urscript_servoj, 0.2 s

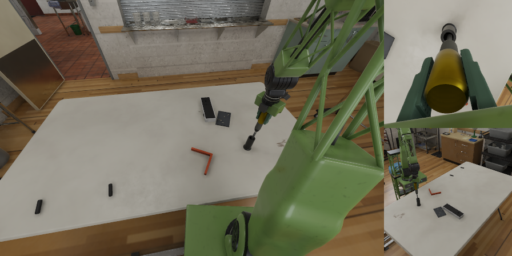R joints 13 15 137 -10 24 50, 539 -131 237, 7 -8 -99, -82 -58 -1, 34. Torso joints 587. Base. Head 2 48. Camera 19 197 747, 67 2 -74, 3 -100 0
servoj([0.2309, 0.2545, 2.3956, -0.1776, 0.4196, 0.8748])
rq_move(172)
set_torso([0.587])
set_base([0.000, 0.000, 0.0000])
set_head([0.0336, 0.8362])

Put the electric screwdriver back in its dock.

servoj([0.2289, 0.2797, 2.4144, -0.1930, 0.3758, 0.8929])
rq_move(255)
set_base([0.000, 0.000, -0.0001])
